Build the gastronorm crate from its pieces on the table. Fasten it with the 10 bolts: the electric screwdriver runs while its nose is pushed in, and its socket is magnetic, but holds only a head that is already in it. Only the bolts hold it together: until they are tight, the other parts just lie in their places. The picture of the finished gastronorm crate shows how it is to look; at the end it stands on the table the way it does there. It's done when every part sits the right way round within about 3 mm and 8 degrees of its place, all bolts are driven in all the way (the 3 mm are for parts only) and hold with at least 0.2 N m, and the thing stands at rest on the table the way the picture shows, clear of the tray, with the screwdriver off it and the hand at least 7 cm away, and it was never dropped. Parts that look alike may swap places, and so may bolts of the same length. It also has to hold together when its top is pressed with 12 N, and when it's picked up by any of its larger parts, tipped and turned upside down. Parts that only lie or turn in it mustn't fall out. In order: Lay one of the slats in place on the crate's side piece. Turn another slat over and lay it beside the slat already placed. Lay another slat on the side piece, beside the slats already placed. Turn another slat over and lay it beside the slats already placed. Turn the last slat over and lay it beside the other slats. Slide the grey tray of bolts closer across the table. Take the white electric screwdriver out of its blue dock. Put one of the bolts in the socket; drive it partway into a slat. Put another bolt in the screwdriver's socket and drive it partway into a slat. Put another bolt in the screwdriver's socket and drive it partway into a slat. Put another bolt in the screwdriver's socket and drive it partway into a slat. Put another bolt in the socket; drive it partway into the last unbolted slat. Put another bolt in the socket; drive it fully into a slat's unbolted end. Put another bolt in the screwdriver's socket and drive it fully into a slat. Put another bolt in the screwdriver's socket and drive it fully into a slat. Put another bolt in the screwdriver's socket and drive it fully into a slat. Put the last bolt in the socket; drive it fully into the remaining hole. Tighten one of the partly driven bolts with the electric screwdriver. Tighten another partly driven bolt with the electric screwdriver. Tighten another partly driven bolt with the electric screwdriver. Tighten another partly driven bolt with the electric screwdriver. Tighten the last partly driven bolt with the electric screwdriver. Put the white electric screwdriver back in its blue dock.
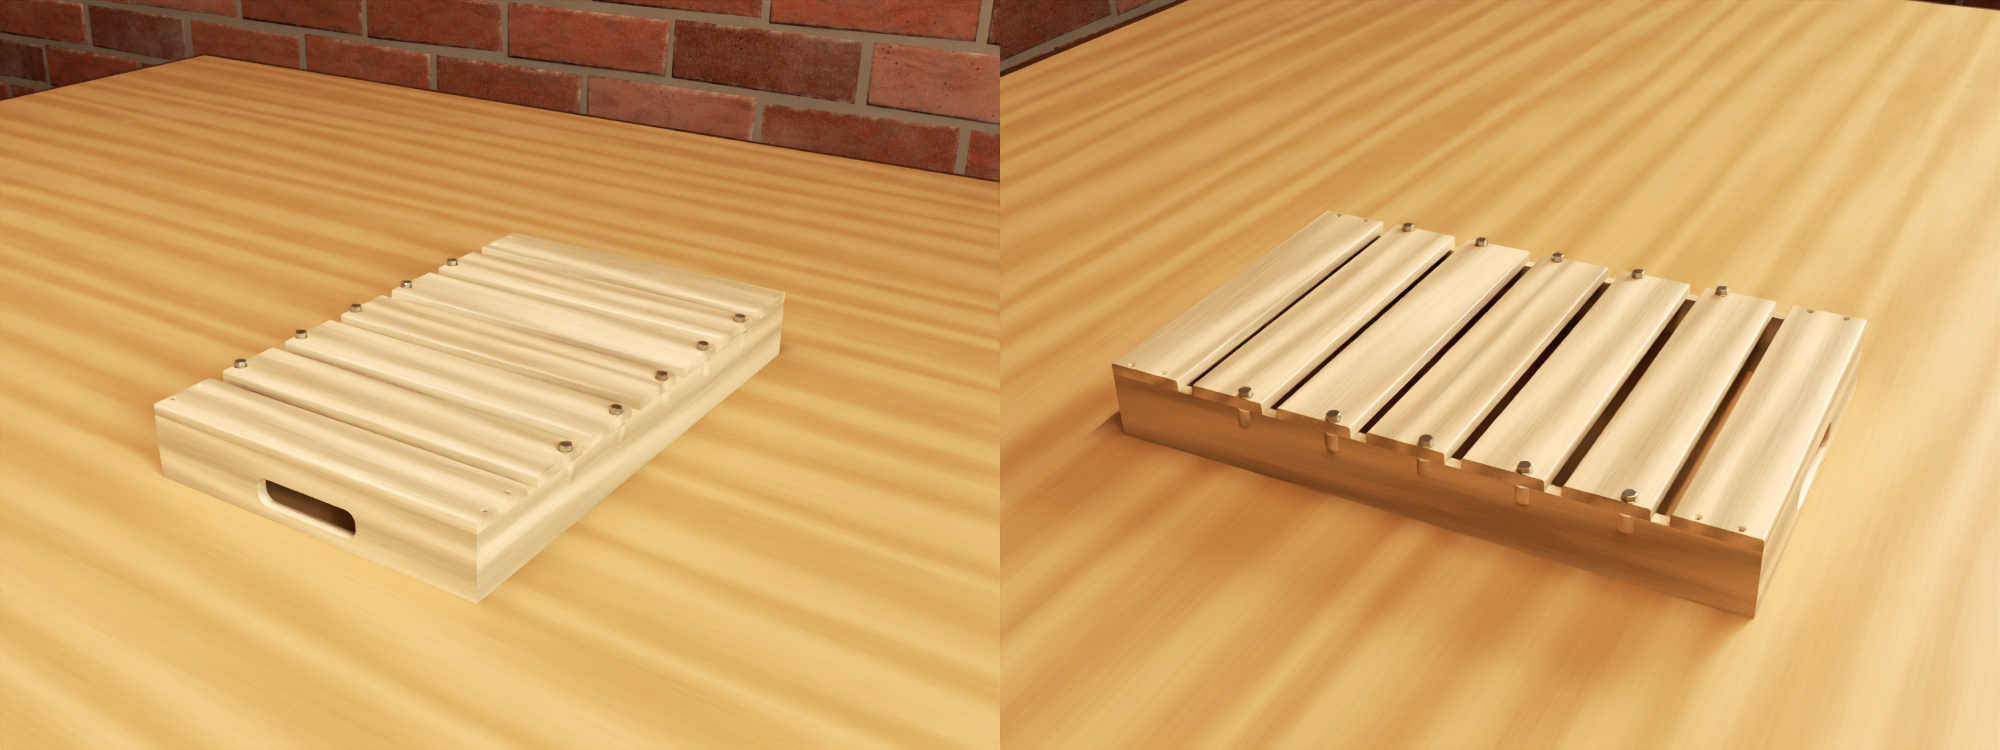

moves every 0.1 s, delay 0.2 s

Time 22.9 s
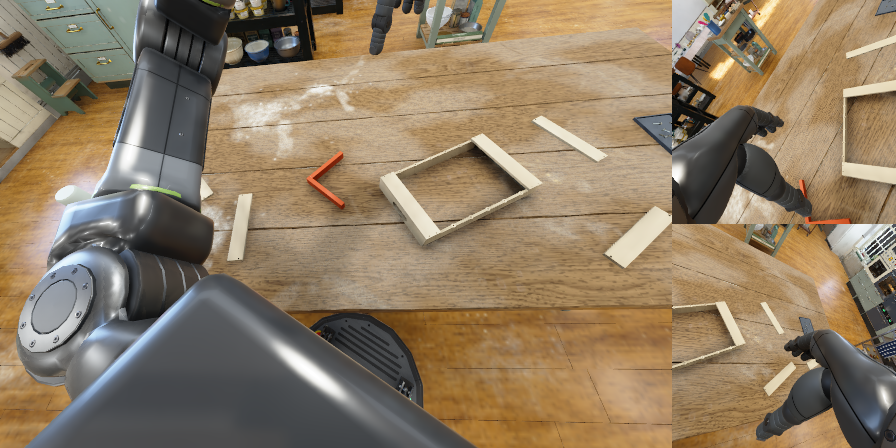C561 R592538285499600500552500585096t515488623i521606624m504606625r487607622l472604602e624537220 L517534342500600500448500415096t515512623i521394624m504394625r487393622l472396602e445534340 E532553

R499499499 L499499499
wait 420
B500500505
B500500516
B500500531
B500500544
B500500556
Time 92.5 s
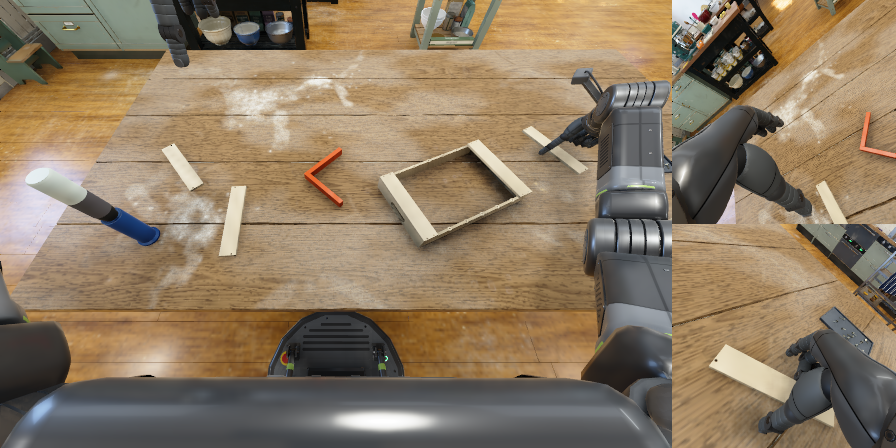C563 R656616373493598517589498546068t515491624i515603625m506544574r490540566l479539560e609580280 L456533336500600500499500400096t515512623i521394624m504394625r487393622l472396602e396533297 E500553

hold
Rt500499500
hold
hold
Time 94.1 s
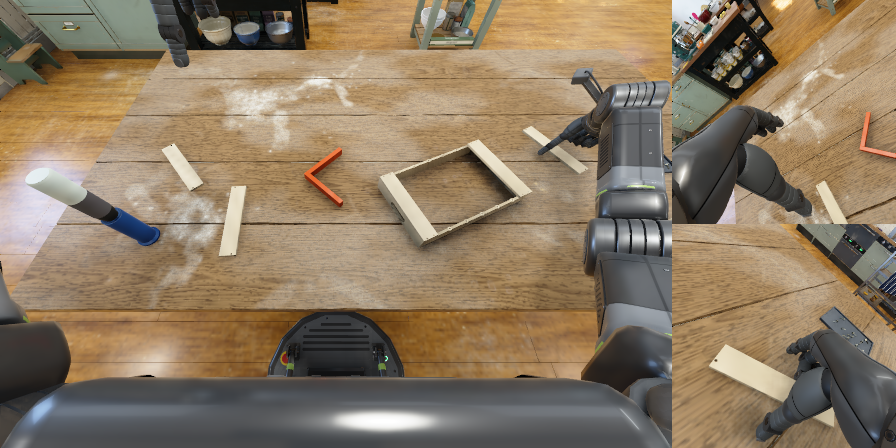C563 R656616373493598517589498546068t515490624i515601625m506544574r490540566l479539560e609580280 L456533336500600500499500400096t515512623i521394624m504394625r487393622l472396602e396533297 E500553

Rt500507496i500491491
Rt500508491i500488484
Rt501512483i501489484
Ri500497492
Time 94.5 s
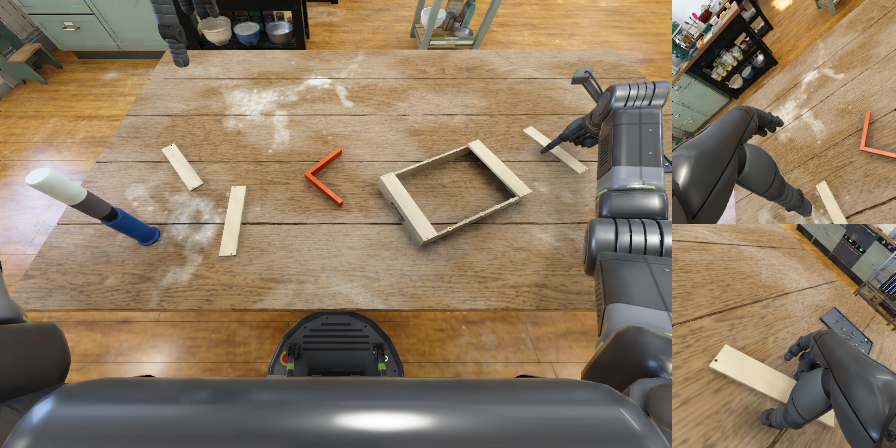C563 R656616373493598517589498546045t515505623i515586621m506544574r490540566l479539560e609580280 L456533336500600500499500400096t515512623i521394624m504394625r487393622l472396602e396533297 E500553

Rt500504491i501499496
Rt499500500i500499500
Rt500503501i501495498m500500499r500500499l500500499
Rt500506500i501494498m500500497r500500497l501500497
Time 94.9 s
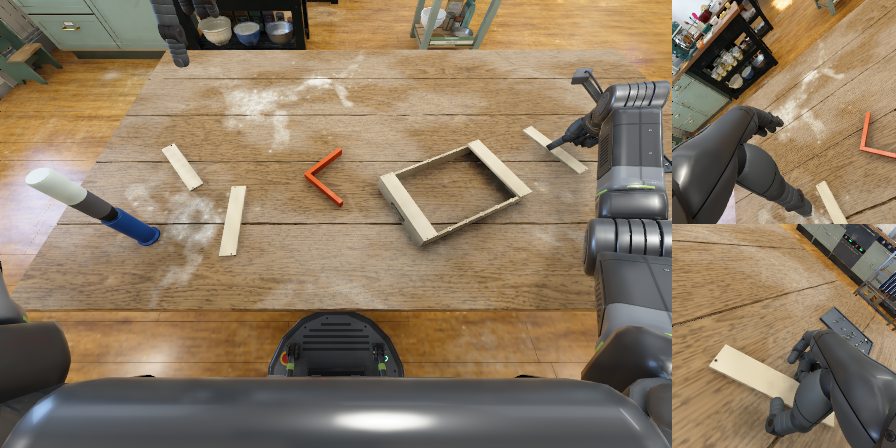C563 R656616373493598517589498546031t516515608i516578608m506544574r490540566l479539560e609580280 L456533336500600500499500400096t515512623i521394624m504394625r487393622l472396602e396533297 E500553

Rt501506498
Rt500499498i499503500m500500502r500500501l500500501
Ri499505501l500500502
hold
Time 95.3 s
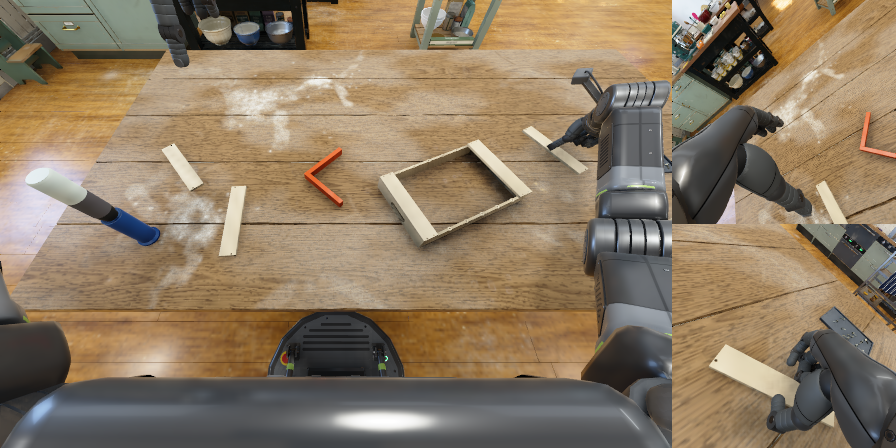C563 R656616373493598517589498546024t516520608i517572606m506544571r490540563l479539557e609580280 L456533336500600500499500400096t515512623i521394624m504394625r487393622l472396602e396533297 E500553

Rr500500501
hold
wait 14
R498501499
R498503499
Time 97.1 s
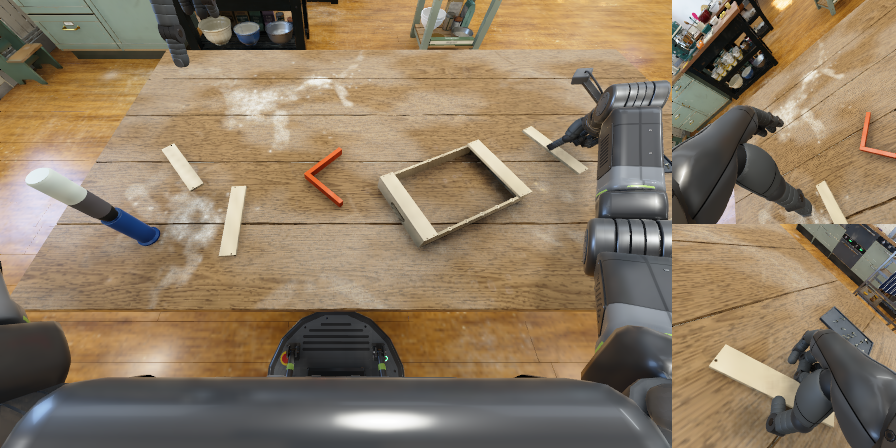C563 R656616373493598517589498546030t516516607i516578607m506544575r490540566l479539559e609580280 L456533336500600500499500400096t515512623i521394624m504394625r487393622l472396602e396533297 E500553

R498506498
R498508498
R498508499
R499507499
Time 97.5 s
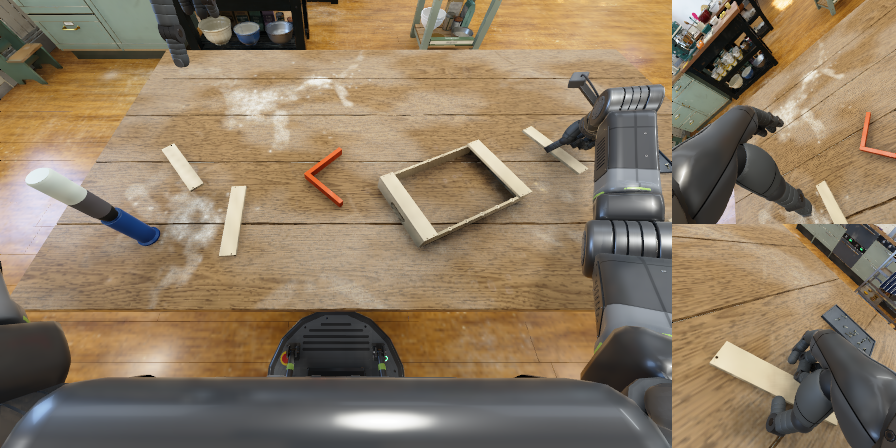C563 R656619373493598517589498546030t516516607i516578607m506544575r490540566l479539559e609581280 L456533336500600500499500400096t515512623i521394624m504394625r487393622l472396602e396533297 E500553

R499504499
R499502498
R499500499
hold
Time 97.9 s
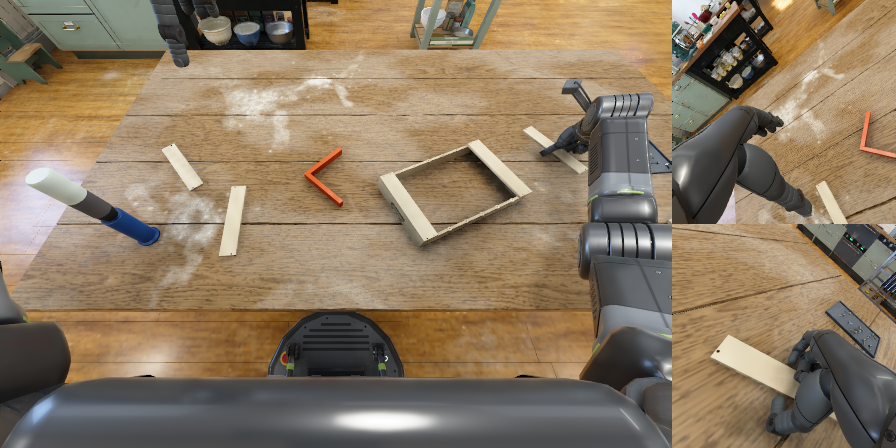C563 R656621373493598517589498546030t516516607i516578607m506544575r490540566l479539559e609582279 L456533336500600500499500400096t515512623i521394624m504394625r487393622l472396602e396533297 E500553

hold
Rt500499500
hold
R499499499
hold
Rt500505499i500495500
hold
Ri501495500
Rt501503500i501495500
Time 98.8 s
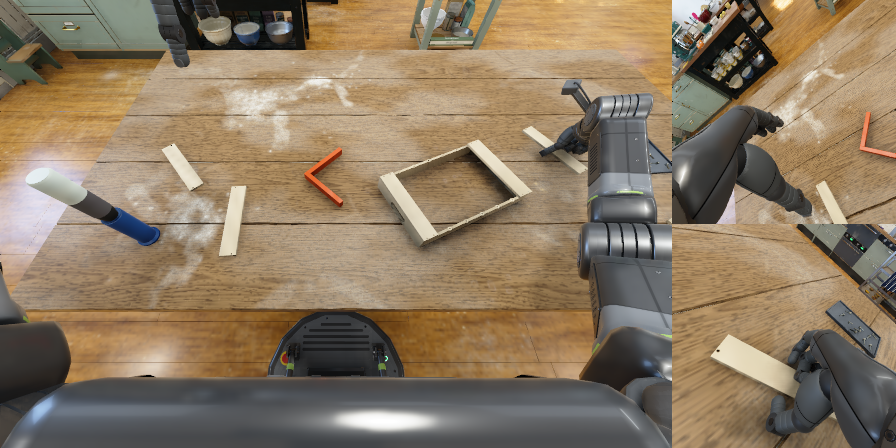C563 R656621373493598516589499546027t516518606i516575607m506544575r490540566l479539559e609582280 L456534336500600500499500400096t515512623i521394624m504394625r487393622l472396602e396534297 E500553

Ri501495500
Ri500495500
Rt500498500i499500500
Rt499501500i500497499m500500499r500500499
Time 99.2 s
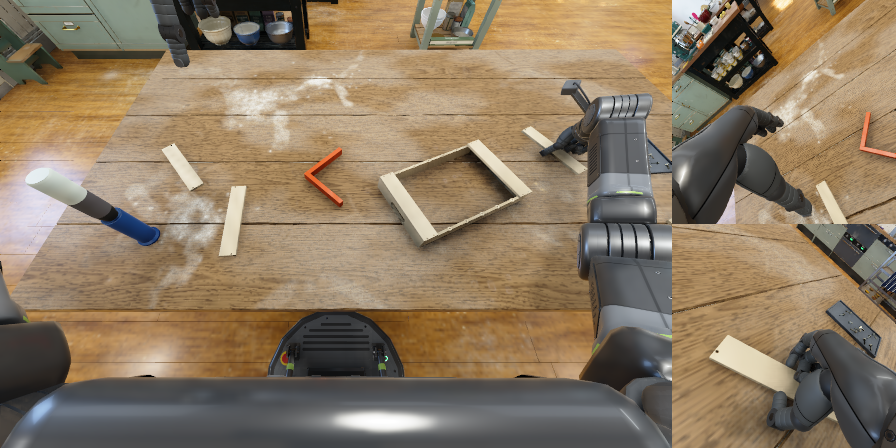C563 R656621373493598517589498546021t517521606i517570608m506544575r490540566l479539559e609582279 L457533336500600500499500400096t515512623i521394624m504394625r487393622l472396602e396533297 E500553

Rm500500497r500500497l500501498
Rt500504500i501495499
R499499499t501504499i501495499m500500497r500500497l501500497
Rt501505498i501494498m500500497r500500497l500500498
Ri501493498m500500497l500500498
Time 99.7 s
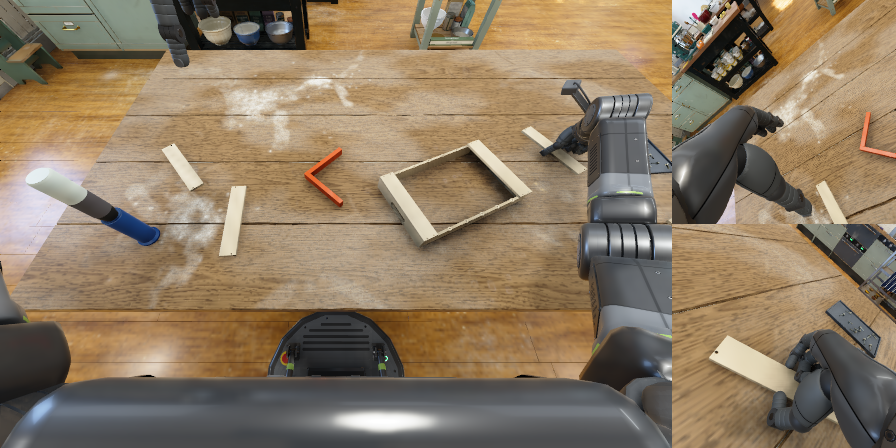C563 R656621373493598517589498546020t517522607i517569608m506544571r490540563l479540557e609582279 L456533336500600500499500400096t515512623i521394624m504394625r487393622l472396602e396533297 E500553

Rt500506498m500500497r500501498l500501498
Rt500507498i501492497m500500497r500501498l501501498
Ri501491497m500500497r500501498l501501498
Rt500508497m500500497r500501498l500501498
Ri502490496m500500497r500501498l500500498
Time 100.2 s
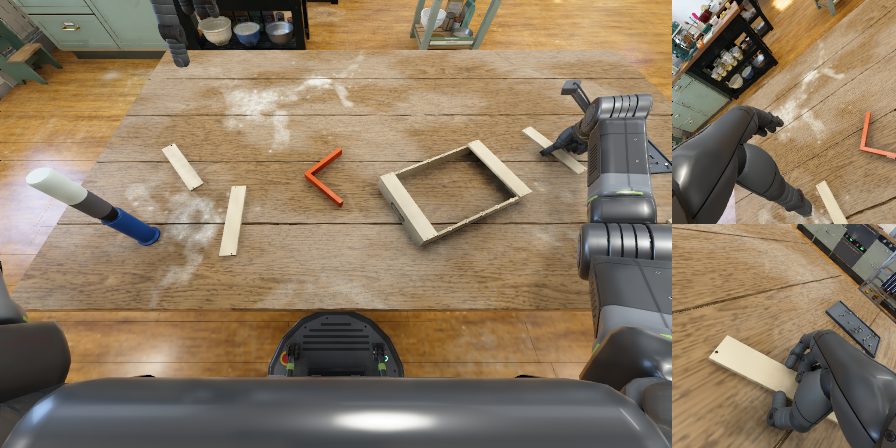C563 R656621373493598517589498546020t517522607i517569608m506544567r490541560l479541554e609582280 L456534336500600500499500400096t515512623i521394624m504394625r487393622l472396602e396534297 E500553

Rt501508497r499501498l500501498
Rm500501498r499501498
hold
Rr500501499
hold
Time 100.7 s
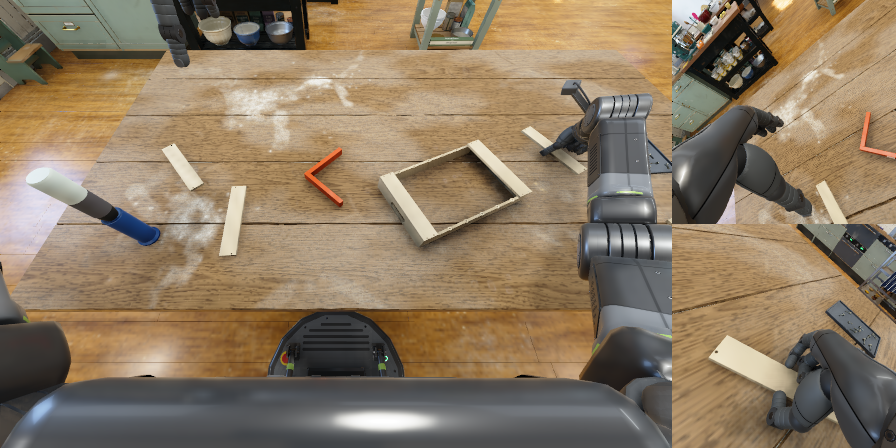C563 R656621373493598517589498546020t517522607i518569608m506545563r490543556l478542551e609582280 L456533336500600500499500400096t515512623i521394624m504394625r487393622l472396602e396534297 E500553

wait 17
Ri501490497
hold
hold
hold
R499499499
hold
hold
hold
hold
hold
R499497499
R499495499
R499490499501500500500i501490496
R499482497502499499500
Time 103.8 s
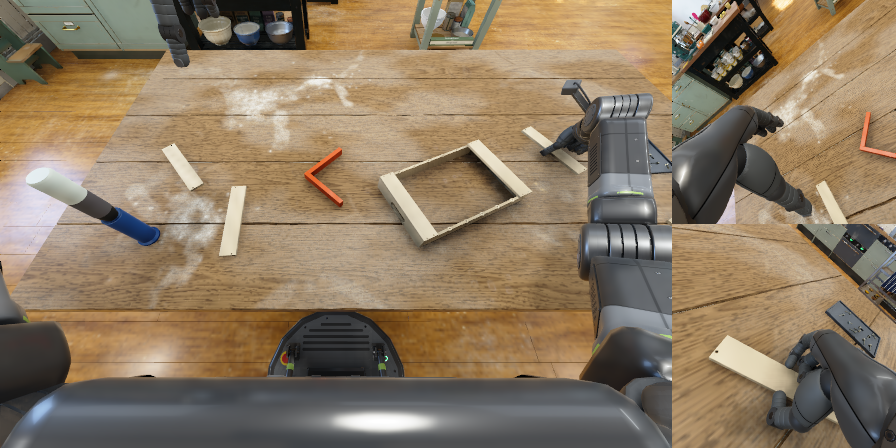C563 R656621373493598516589498546020t517522607i517569609m506545563r490543556l478542551e609582279 L457534336500600500499500400096t515512623i521394624m504394625r487393622l472396602e396534297 E500553

R499478493504497498500
R498478487507495497500
R497482481510493496500
R496486478513491494500
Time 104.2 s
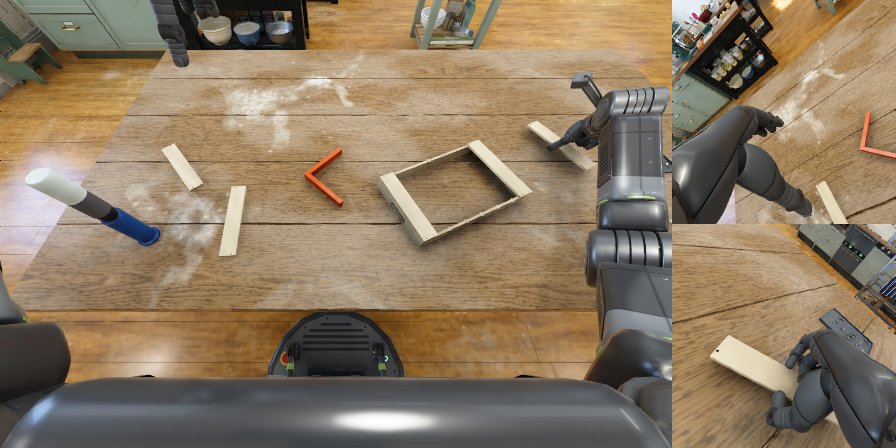C563 R656614371495597522587493549020t517522607i517569608m506545563r490543556l478542551e613584273 L456533336500600500499500400096t515512623i521394624m504394625r487393622l472396602e396533297 E500553

R495488476514489494500
R493488474515489494500
R492486472515489494500
R491485471515488494500
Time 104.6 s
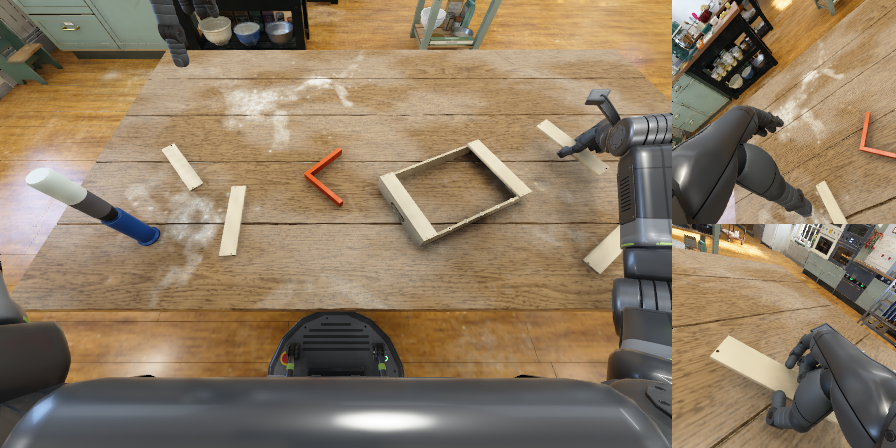C563 R654609362499592540578476557020t517522607i517569608m506545563r490543556l478542551e620590253 L456533336500600500499500400096t515512623i521394624m504394625r487393622l472396602e396533297 E500553

R490481470513487496500
R488476470510487497500
R485471471505489499500
R482469473499492502500e511479473
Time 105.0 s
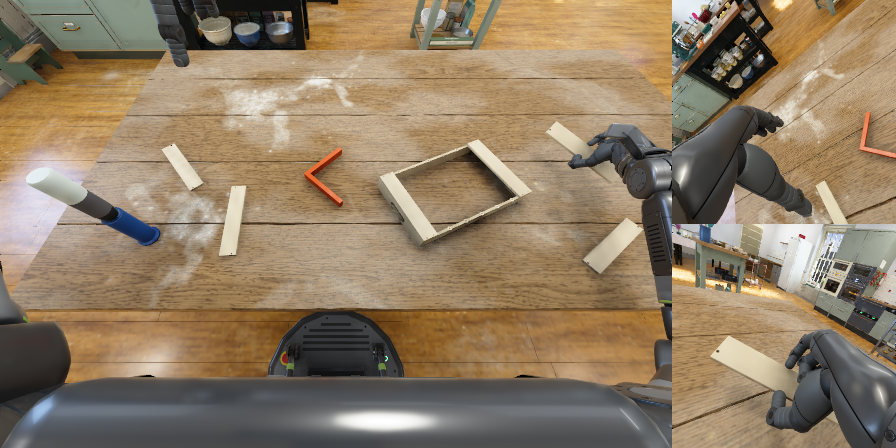C563 R650601351497583556566459564020t517522607i517569608m506545563r490543556l478542551e625589232 L456533336500600500499500400096t515512623i521394624m504394625r487393622l472396602e396534297 E500553

R479469478493495505500
R476471487487499507500t499508497
R474476494484502507500
R473482499482505506500e517447520
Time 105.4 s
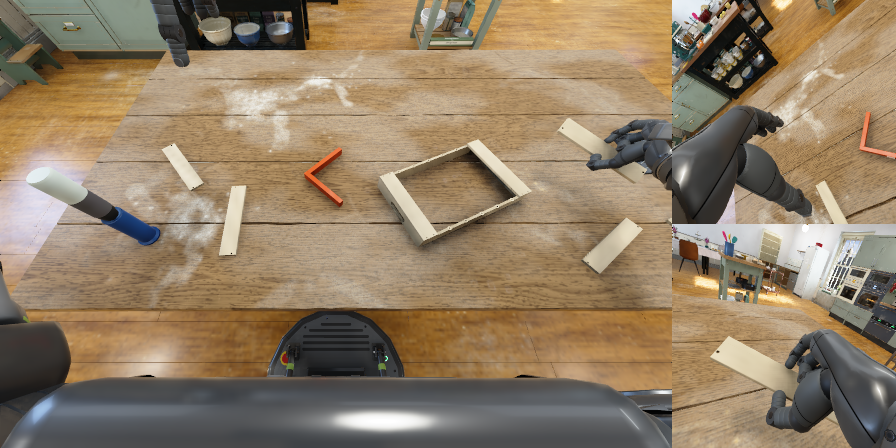C563 R641589343489586549562467571020t517522607i517569608m506545563r490543556l478542551e629579226 L456533337500600500499500400096t515512623i521394624m504394625r487393622l472396602e396534297 E500553

R473489501484507505500
R475493501488507503500
R477498500490507502500e504413515
R477500501491508502500
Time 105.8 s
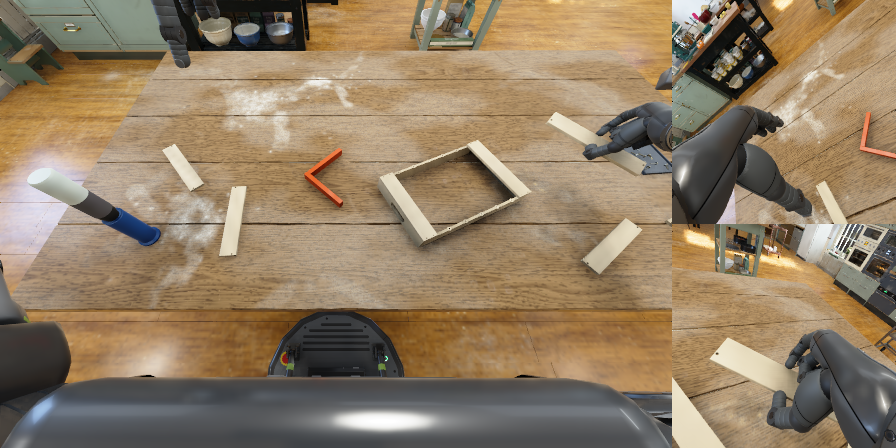C563 R630585342486594531570487570020t517522607i517569608m506545563r490543556l478542551e635556233 L456534337500600500499500400096t515512623i521394624m504394625r487393622l472396602e396534297 E500553

R467506503492510500500
R455511505493512499500
R449519505495513497500
R450524506498514495500
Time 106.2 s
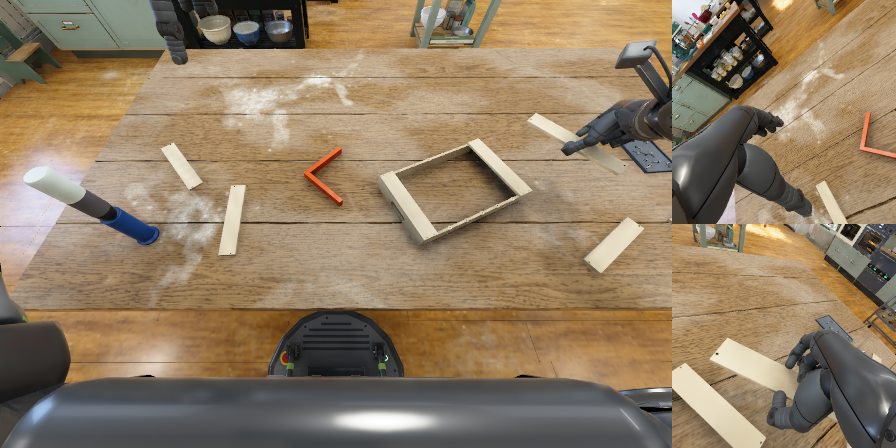C564 R617588343489597521579496561020t517522607i517569608m506545563r490543556l478542551e630522245 L456533336500600500499500400096t515512623i521394624m504394625r487393622l472396602e396533297 E500553

R453527505500513493500
R457527504502511493500
R465526501503509494500
R475523498502506496500e480512535
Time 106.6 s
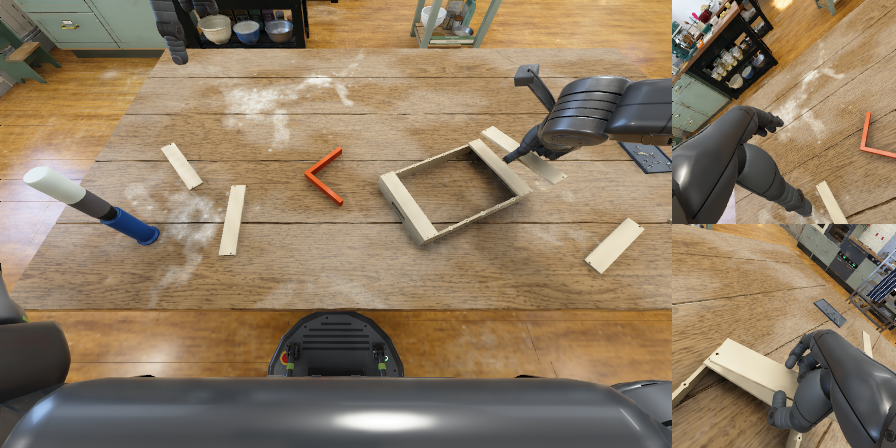C564 R599599345502598521588489546020t517522607i517569608m506545563r490543556l478542551e616513270 L457533336500600500499500400096t515512623i521394624m504394625r487393622l472396602e396533297 E500553

R488516498501503499500e494516518
R497510498e502514507
R501504499
hold
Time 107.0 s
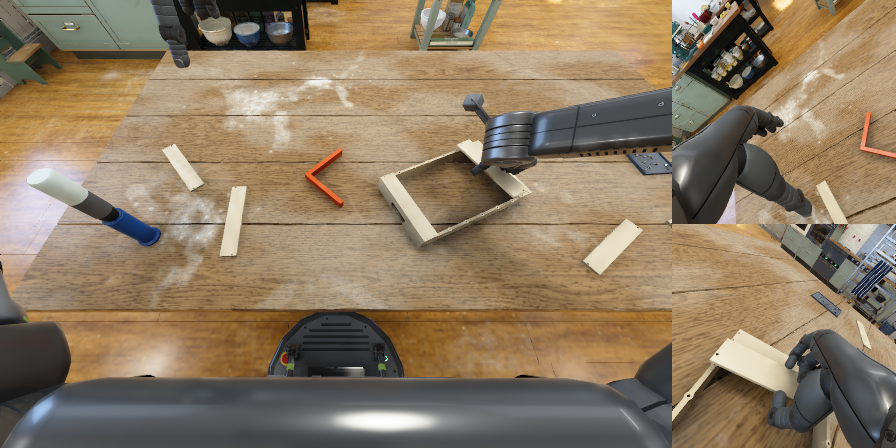C563 R593607345506597522590485540020t517522607i517569608m506545563r490543556l478542551e612518280 L457534336500600500499500400096t515512623i521394624m504394625r487393622l472396602e396533296 E500553

hold
R499499499500500499500
R500498499
hold
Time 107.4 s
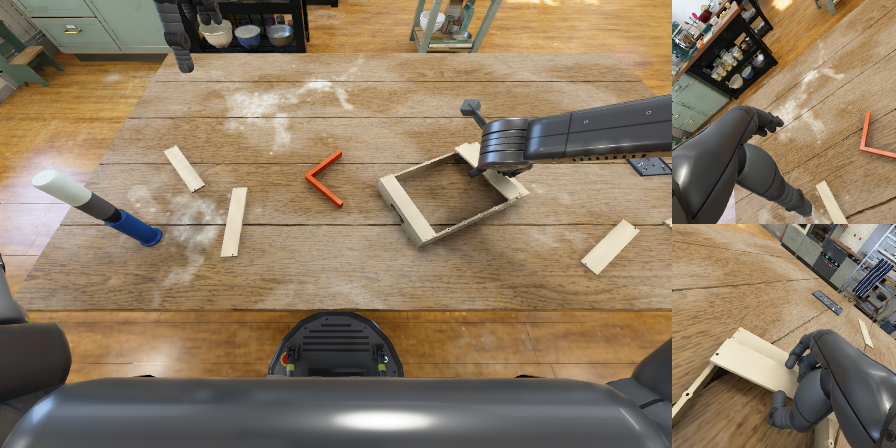C563 R590610346506597522590485541020t517522607i517569608m506545563r490543556l478542551e609521280 L454536336500600500500500400096t515512623i521394624m504394625r487393622l472396602e393536295 E500553

R500498499
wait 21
R499500499501500500500
R499500499503500501500
R499502499504500501500
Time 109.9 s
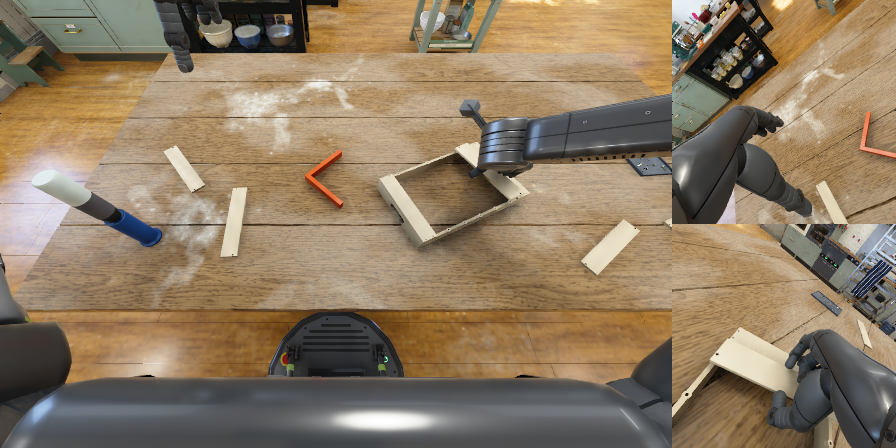C563 R590610345507597522590485541020t517522607i517569608m506545563r490543556l478542551e609521280 L454536336500600500500500400096t515512623i521394624m504394625r487393622l472396602e393536295 E500553

R499504498505499501500
R499505498505499501500
R499505498504499501500
R500504499
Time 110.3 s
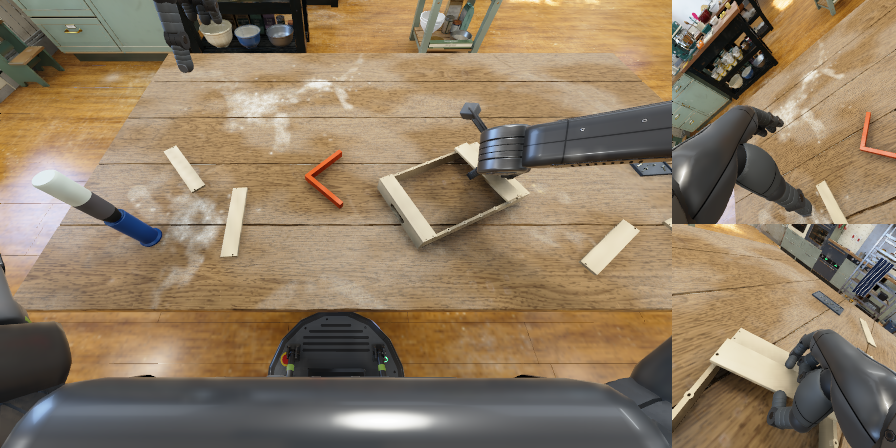C563 R589612345505596528590483541020t517522607i517569608m506545563r490543556l478542551e610523280 L454536336500600500500500400096t515512623i521394624m504394625r487393622l472396602e393536295 E500553

R500504499
R500503499
hold
hold
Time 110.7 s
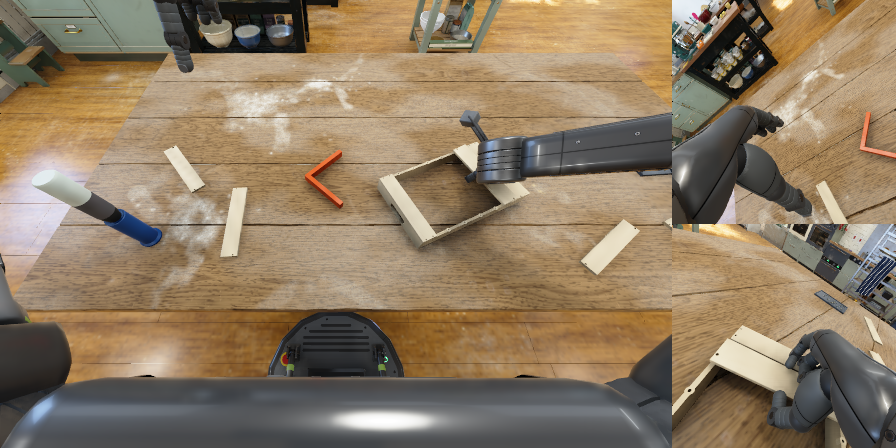C563 R589614345504595530590483541020t517522607i517569608m506545563r490543556l478542551e611524280 L454536336500600500500500400096t515512623i521394624m504394625r487393622l472396602e393536295 E500553

R499499500t500506498i502491496
Rt500503499i501496498
Rt500499500i500501500
R500498499
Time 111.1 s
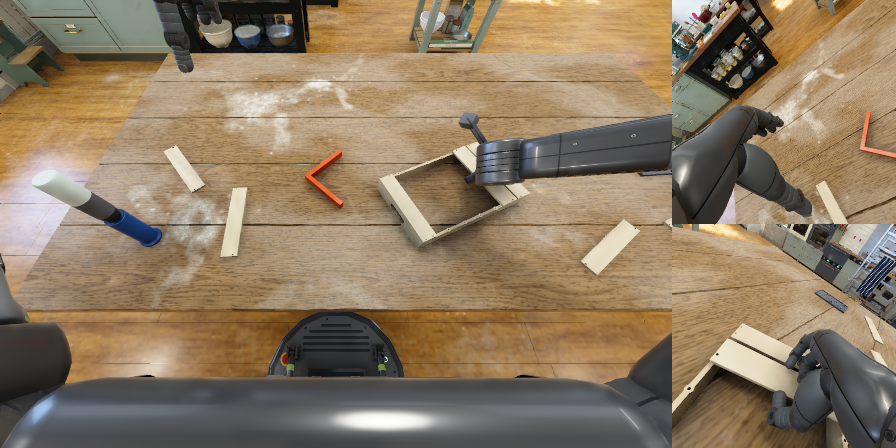C563 R589615345504595530590483541020t517522607i517569608m506545563r490543556l478542551e610524281 L454536335500600500500500400096t515512623i521394624m504394625r487393622l472396602e393536295 E500553

Rt499498500i499502500
Rt499497500i499504500m500500501r500500501l500500501
Rt500499500m500499505r500498505l500498504
Rm500500506r500499505l500497505
